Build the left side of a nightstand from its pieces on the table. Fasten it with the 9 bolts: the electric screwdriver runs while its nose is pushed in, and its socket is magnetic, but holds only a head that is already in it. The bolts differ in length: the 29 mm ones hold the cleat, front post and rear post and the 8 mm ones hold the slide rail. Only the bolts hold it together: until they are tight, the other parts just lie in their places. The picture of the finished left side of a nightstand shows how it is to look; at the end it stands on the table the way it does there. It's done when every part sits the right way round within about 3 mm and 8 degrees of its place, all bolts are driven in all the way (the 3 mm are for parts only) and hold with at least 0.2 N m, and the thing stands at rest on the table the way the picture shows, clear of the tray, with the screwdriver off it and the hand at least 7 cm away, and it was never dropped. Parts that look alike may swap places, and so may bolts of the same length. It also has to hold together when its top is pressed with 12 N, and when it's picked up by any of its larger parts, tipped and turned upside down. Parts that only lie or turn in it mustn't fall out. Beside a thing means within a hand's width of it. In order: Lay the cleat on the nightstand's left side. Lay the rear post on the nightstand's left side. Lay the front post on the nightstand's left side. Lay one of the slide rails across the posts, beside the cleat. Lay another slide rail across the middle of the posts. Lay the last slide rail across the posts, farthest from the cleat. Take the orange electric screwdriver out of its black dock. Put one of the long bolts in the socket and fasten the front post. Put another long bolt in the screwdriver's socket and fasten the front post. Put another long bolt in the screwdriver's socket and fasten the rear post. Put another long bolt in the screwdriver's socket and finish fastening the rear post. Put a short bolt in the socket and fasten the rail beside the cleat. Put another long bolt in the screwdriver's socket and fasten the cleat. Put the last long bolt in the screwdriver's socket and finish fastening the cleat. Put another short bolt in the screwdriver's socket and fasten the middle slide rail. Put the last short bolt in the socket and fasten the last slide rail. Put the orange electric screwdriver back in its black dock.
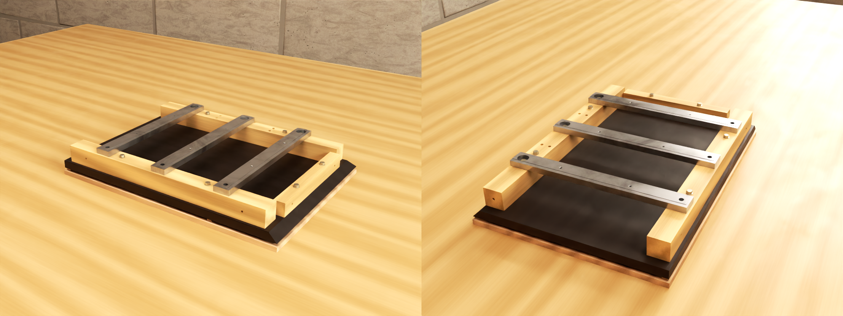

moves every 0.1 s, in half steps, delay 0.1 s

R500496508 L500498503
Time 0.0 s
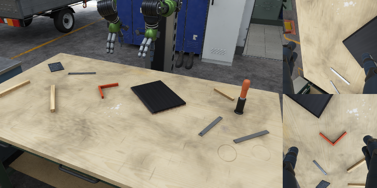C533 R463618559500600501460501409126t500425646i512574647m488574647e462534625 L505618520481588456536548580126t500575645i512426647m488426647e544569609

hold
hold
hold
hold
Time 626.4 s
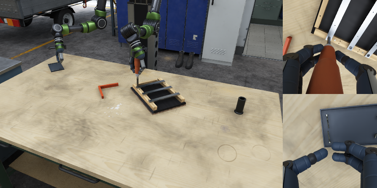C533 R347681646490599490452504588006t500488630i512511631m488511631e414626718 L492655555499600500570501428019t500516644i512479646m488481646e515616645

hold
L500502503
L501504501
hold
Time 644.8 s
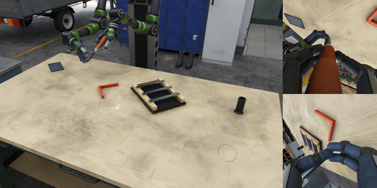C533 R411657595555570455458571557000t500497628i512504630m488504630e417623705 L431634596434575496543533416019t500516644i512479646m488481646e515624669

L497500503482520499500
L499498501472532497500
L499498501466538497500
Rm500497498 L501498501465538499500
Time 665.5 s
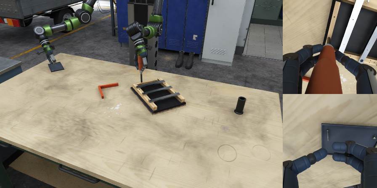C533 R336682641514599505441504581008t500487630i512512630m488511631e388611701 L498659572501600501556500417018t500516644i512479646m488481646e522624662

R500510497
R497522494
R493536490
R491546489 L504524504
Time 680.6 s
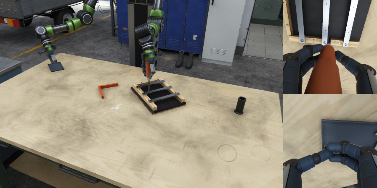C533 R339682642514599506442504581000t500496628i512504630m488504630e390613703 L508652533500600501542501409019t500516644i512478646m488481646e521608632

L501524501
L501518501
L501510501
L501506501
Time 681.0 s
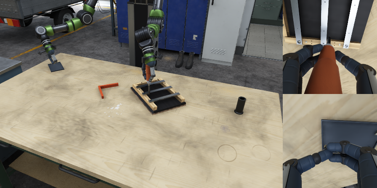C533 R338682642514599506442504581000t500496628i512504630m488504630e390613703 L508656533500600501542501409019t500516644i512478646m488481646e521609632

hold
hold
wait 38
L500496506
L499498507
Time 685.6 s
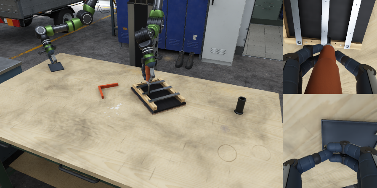C533 R338682642514599506442504581000t500496628i512504630m488504630e390613703 L508657534500600501542501409019t500516644i512478646m488481646e521609633

hold
L501496504
hold
hold
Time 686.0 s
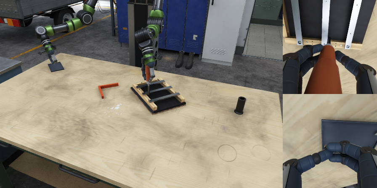C533 R338682642514599506442504581000t500496628i512504630m488504630e390613703 L508657534500600501542501409019t500516644i512478646m488481646e521610634

L500496503
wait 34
Lt500481491
hold
hold
hold
hold
R504498499499498501500
R510494493497496500500
R520490486496492501500 L503494500
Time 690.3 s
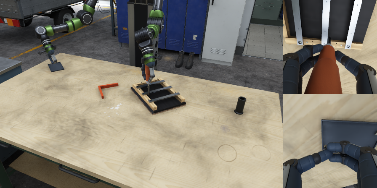C533 R339682641514599506441504581000t500496628i512504630m488504630e391613703 L508657534500600501542501409019t500516644i512478646m488481646e521610634

R531484474492486503500 L504490499
R544480462489478503500 L504484499
R554476452486474503500 L504474499
R559474446484472504500 L503462500
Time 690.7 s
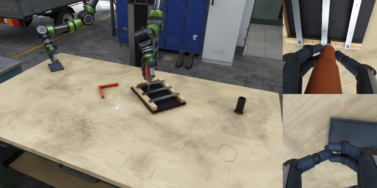C533 R343679637512599502435506575000t500496628i512504630m488504630e394614702 L508656534500600501542501409019t500516644i512478646m488481646e521609633

R563474445483470503500 L501450501
R565476446482470504500 L496444504501500501500
R568478446480470503500 L483446511504498504500
R572482450482470501500 L468454524509494511500
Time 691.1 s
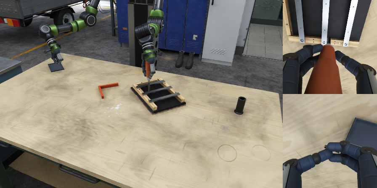C533 R353676628510599495423511563000t500496628i512504630m488504630e398616700 L508648534500600501542501409019t500516644i512478646m488481646e521608632

R576486454482468501500 L448468541513490518500
R579488457479468502500 L428482553518486524500
R583492459479468502500 L414492564521484530500
R586494461480470500500 L406500567526484534500
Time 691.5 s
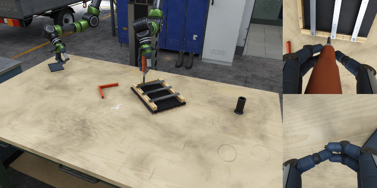C533 R365674620510598486413516547000t500496628i512504630m488504630e403618700 L499644540490599508546512412019t500516644i512478646m488481646e519608632

R586496461480470500500 L401502571527482535500
R586496461479470499500 L398504574527482535500
R586496461477468500500 L400506575527482535500
R585494460477468500500 L400506575527482535500
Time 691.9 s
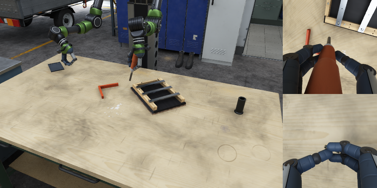C533 R379673613513596477407520530000t500496628i512504630m488504630e408619700 L482645551470593519550533420019t500516644i512478646m488481646e516609635

R586494461479468502500 L400506575527482535500
R586496461480470500500 L400506575527482535500
R588496463480470500500 L400506575527482535500
R585496463480470500500 L398506577527482535500
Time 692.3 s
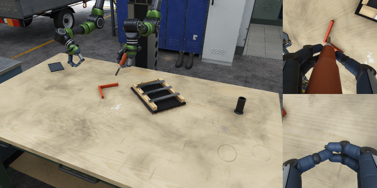C533 R392672606517593469403522511000t500496628i512504630m488504630e412620699 L466646563451582528550553431019t500516644i512478646m488481646e515612639

R585496463480470500500 L400506575526482537500
R580496464480470500500 L403508573524484535500
R571496469482474499500 L410510565523484531500
R556496477486480500500 L420512555520488525500
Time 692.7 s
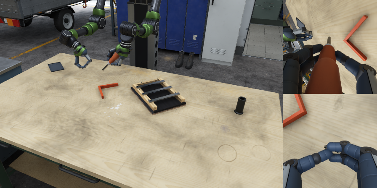C533 R406672600523590463403522493000t500496628i512504630m488504630e415620697 L449647575433567533544571444019t500516644i512478646m488481646e514615644

R537496486492488500500 L435514546513490518500
R521496493494492500500 L451516533509494511500
L462518524
L473514516
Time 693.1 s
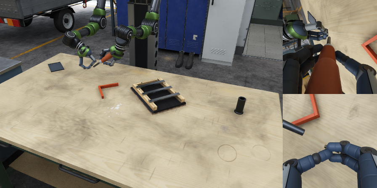C533 R412672597526588460403521484000t500496628i512504630m488504630e416620696 L438650581426558534539579452019t500516644i512478646m488481646e513616647

L480510511
L487506507
Li500520493
hold
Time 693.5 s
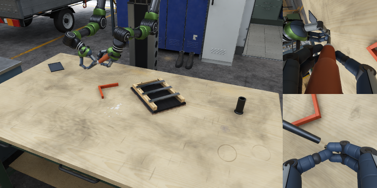C533 R412672597526588460404521484000t500496628i512504630m488504630e416620696 L435652583425557534539579453019t500516644i512478646m488481646e512616648

hold
hold
Li500519493
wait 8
L503498503
L506500508
L503504511
L500506511
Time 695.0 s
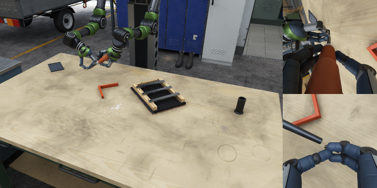C533 R412672597526588460404521484000t500496628i512504630m488504630e416620696 L435652583425557534539579453019t500516644i512479646m488481646e512616648

L496506510
L494504509
L494502506
L494502506m500515495
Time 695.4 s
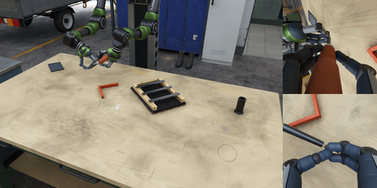C533 R412672597526588460404521484000t500496628i512504630m488504630e416620696 L434653585425557534539579453019t500516644i512479646m488481646e512617649

L496502504
L496502504
R501496501 L497500506494504503500
L496500504483514509500
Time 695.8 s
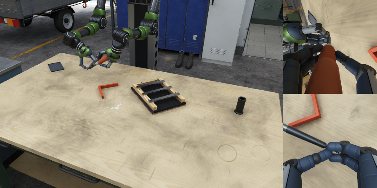C533 R412672597526588460404521484000t500496628i512504630m488504630e416620696 L433654585425557534539579453019t500516644i512479646m488481646e512617649

L497498503472522514500
Ri500498499 L500500503465528519500
L500498503460530520500
L499498501460532520500
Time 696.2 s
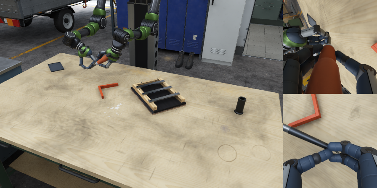C533 R412671597526588460404521484000t500496628i512505631m488504630e416620696 L433654585425556534527574438019t500516644i512479646m488481646e514619652

R501498501 L499498501460532520500
L499496501460532520500
L499496501460532520500
L499496501460532520500
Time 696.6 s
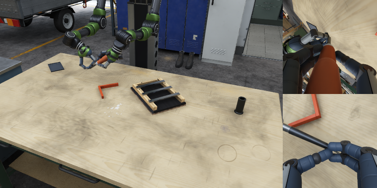C533 R412672597526588460404521484000t500496628i512505631m488504630e416620696 L433654585425556536507560420019t500516644i512479646m488481646e516620655

L500496503460530520500t500480491
L500496503460530520500
L500496503460530520500
L499494501460532520500
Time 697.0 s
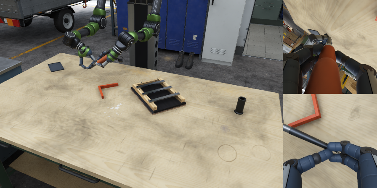C533 R412671597526588460404521484000t500496628i512504631m488504630e416620696 L432654585425556536487541410019t500516644i512479646m488481646e518622657

L499496501466528517500
L499496501477518511500
Rt500502499i500497498m500497499 L500498503493504504500
Rt500503499 L503500503513490496500
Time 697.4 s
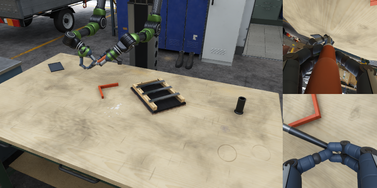C533 R412671597526588459404521484000t500496628i512504631m488504630e416620696 L432654585426556537471523407019t500516644i512479646m488481646e519622658

L503498503527478487500
Rt500503498i500496498m500496498 L503500503535472484500
L503500503538468481500
Rt500501500i500498499m500497499 L501500501540468480500
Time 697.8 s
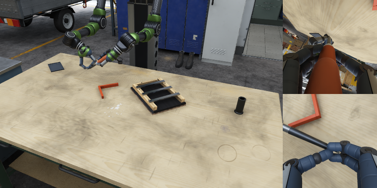C533 R412671597526588460404521484000t500497628i512504630m488504630e416620696 L433654585425555536483537409019t500516644i512479646m488481646e518622657

L500498503540468480500
L501498501541468479500
L501498501541468479500
L501498501541468479500
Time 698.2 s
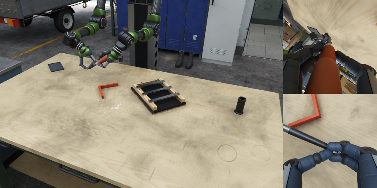C533 R412671597526588460404521484000t500497628i512504631m488504631e416620696 L433654585425555535503557418019t500516644i512479646m488482646e516620655

L501498504540468480500
L501496504538468479500
L501498504538468479500
Rt500499500i500499499m500499499 L501500504540468480500
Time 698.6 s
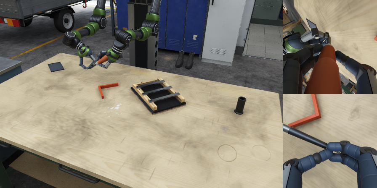C533 R412671597526588460404521484000t500497628i512504631m488504631e416620696 L433654585425556534523571434019t500516644i512479646m488482646e514619652

L499498501535474481500
L500498503524482487500
Rt500502499i500497498m500496498
hold
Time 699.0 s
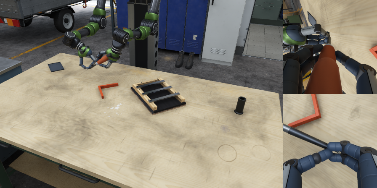C533 R412672597526588460404521484000t500496628i512504631m488504630e416620696 L433654585425557534538579451019t500516644i512479646m488482646e512617650

Rt500503499
Ri500496498
Rt500504498m500496498
hold
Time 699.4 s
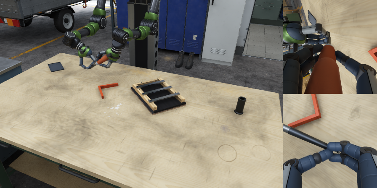C533 R412672597526588460404521484000t500497628i512504631m488503630e416620696 L433654585425557534539579453019t500516644i512479646m488482646e512617650

Rt500502499i500497498m500497499
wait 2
R500498503
R499500504
R497502506i500498499
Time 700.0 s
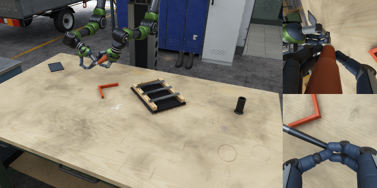C533 R412672597526588459404521484000t500497628i512504631m488504631e416620696 L433654585425557534539579453019t500516644i512479646m488482646e512617650

R494504506t500501500
R493504507
R493504507
R493504507
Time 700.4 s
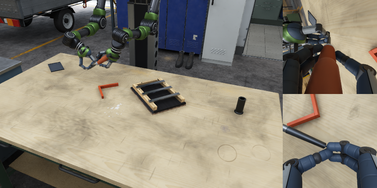C533 R411672598526588459404521484000t500497629i512503631m488504631e416620696 L433655586425557534539579453019t500516644i512479646m488482646e511617650

hold
hold
R500500503
hold
hold
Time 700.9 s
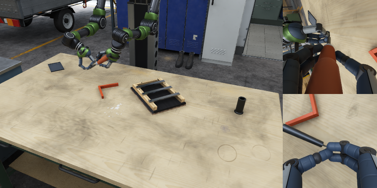C533 R410673598526588460404521484000t500497629i512503631m488504631e416620696 L433654585425557534539579453019t500516644i512479646m488482646e511617650

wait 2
R501500501
Rt500498500i500501499m500500499
Rt500494501i500505500m500505500
Rt500491501i500508500m500508500
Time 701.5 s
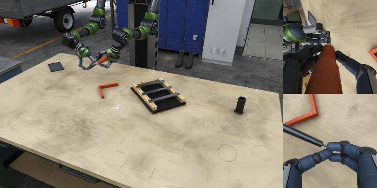C533 R410673598526588460404521484000t500495629i512504631m488504631e416620696 L433654585425557534539579453019t500516644i512479646m488482646e511617650

Ri500508500
Ri500505500
Ri500502500
hold
